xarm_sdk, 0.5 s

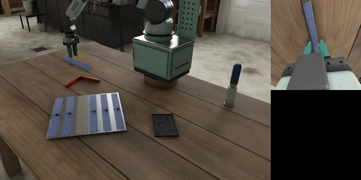R 196 -576 55, 0 0 -100, -100 -5 0, 28. Camera 975 748 609, -63 -61 -48, -70 72 0
arm.set_servo_cartesian([196.5, -575.8, 55.3, -180.0, 0.0, -87.4])
arm.set_gripper_position(250)

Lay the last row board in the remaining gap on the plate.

arm.set_servo_cartesian([198.2, -577.8, 36.7, -180.0, 0.0, -87.9])
